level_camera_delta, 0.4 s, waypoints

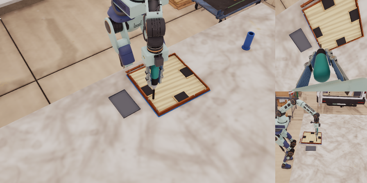R 62 921 811, 2 100 -3, 93 -1 37, 35. Base. Camera 1099, -1 78 63, 100 1 0

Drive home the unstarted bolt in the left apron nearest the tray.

R481502510500483499465 B500500500
